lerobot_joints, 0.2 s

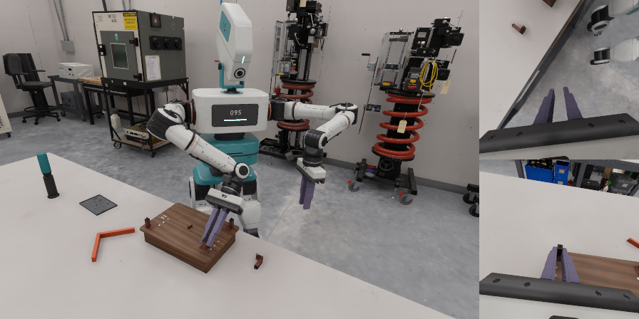R joints 99 13 -125 100 -124 91 139, 546 -187 112, 54 -54 -65, -71 -71 0, 12. L joints 97 44 -101 103 -86 83 -33, 461 199 147, 1 -1 -100, -100 2 -1, 23. Torso joints 348. Base. Camera 1198 -280 687, -88 26 -40, 26 96 4
{"right_j1.pos": 98.7, "right_j2.pos": 12.9, "right_j3.pos": -125.4, "right_j4.pos": 99.5, "right_j5.pos": -123.6, "right_j6.pos": 91.0, "right_j7.pos": 139.1, "right_grip.pos": 9, "left_j1.pos": 97.5, "left_j2.pos": 44.3, "left_j3.pos": -100.8, "left_j4.pos": 102.9, "left_j5.pos": -86.2, "left_j6.pos": 83.0, "left_j7.pos": -33.4, "left_grip.pos": 18, "t1.pos": 348.4, "forward.pos": 0.0, "left.pos": 0.0, "turn_left.pos": 0.0}

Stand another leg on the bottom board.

{"right_j1.pos": 97.5, "right_j2.pos": 12.2, "right_j3.pos": -125.9, "right_j4.pos": 98.5, "right_j5.pos": -124.3, "right_j6.pos": 91.2, "right_j7.pos": 140.2, "right_grip.pos": 0, "left_j1.pos": 97.5, "left_j2.pos": 44.3, "left_j3.pos": -100.8, "left_j4.pos": 102.8, "left_j5.pos": -86.2, "left_j6.pos": 83.0, "left_j7.pos": -33.5, "left_grip.pos": 18, "t1.pos": 348.3, "forward.pos": 0.0, "left.pos": 0.0, "turn_left.pos": 0.0}
